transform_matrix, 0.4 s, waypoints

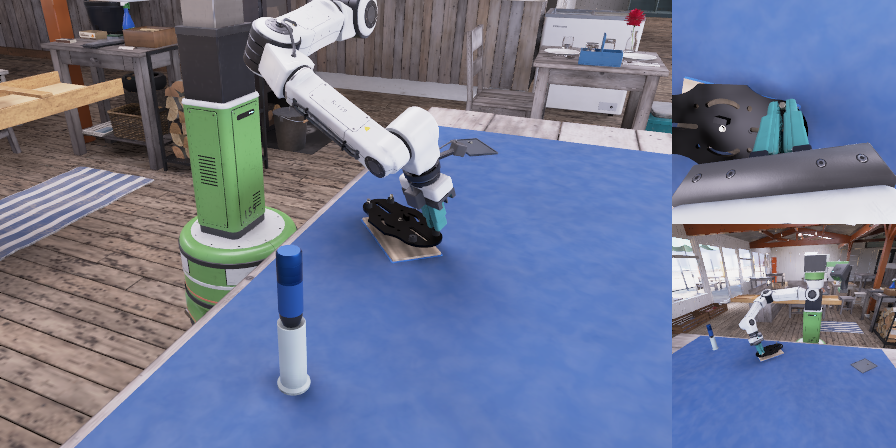R 673 -331 72, 18 37 -91, 90 -44 0, 8. Base. Camera 891 -1287 557, -37 81 -46, 91 42 0
matrix: 0.396 0.900 0.182 0.673 0.819 -0.436 0.374 -0.331 0.416 0.001 -0.909 0.072; gripper: 0.008
base: 0.000 0.000 0.000

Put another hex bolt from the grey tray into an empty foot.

matrix: 0.396 0.900 0.183 0.674 0.819 -0.436 0.374 -0.330 0.416 0.001 -0.909 0.070; gripper: 0.000
